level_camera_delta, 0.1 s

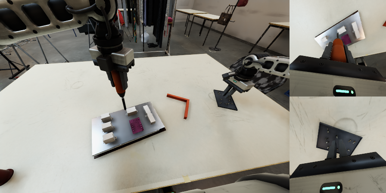R 474 401 397, 0 100 0, -26 0 97, 9. L -90 216 268, 0 100 0, 94 0 -35, 34. Base. Head -8 46. Camera 440, 0 72 69, 100 0 0

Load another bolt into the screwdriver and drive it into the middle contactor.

R500500500500500500501 L499514501500500500466
